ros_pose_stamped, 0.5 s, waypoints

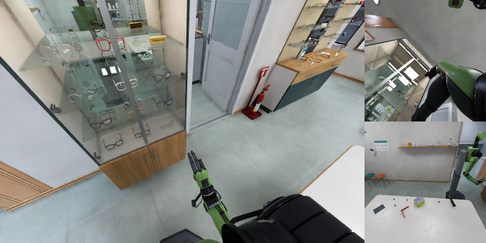R 425 -185 1003, 100 2 2, -2 12 99, 96, tips 15 -12 123, 23 105 125, 6 106 125, -10 40 66. Base. Head -20 45. Camera 129 -28 1609, 66 -24 -71, -34 -94 0
pose: {position: {x: 0.4251, y: -0.1849, z: 1.0034}, orientation: {x: 0.458, y: 0.530, z: 0.478, w: 0.530}}
gripper: {position: 0.0960}
thumb: {thumb_x: 0.0149, thumb_y: -0.0120, thumb_z: 0.1227}
index: {index_x: 0.0234, index_y: 0.1049, index_z: 0.1246}
middle: {middle_x: 0.0059, middle_y: 0.1060, middle_z: 0.1249}
ring: {ring_x: -0.0101, ring_y: 0.0403, ring_z: 0.0663}
base: {forward: 0.0000, left: 0.0000, turn_left: 0.000}
head: {pan: -0.347, tilt: 0.786}

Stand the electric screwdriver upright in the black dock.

pose: {position: {x: 0.4235, y: -0.1847, z: 1.0041}, orientation: {x: 0.458, y: 0.530, z: 0.478, w: 0.530}}
thumb: {thumb_x: 0.0149, thumb_y: -0.0120, thumb_z: 0.1225}
index: {index_x: 0.0234, index_y: 0.1055, index_z: 0.1244}
middle: {middle_x: 0.0059, middle_y: 0.1062, middle_z: 0.1249}
ring: {ring_x: -0.0101, ring_y: 0.0399, ring_z: 0.0656}
base: {forward: -0.1270, left: -0.0001, turn_left: 0.002}
head: {pan: -0.349, tilt: 0.786}
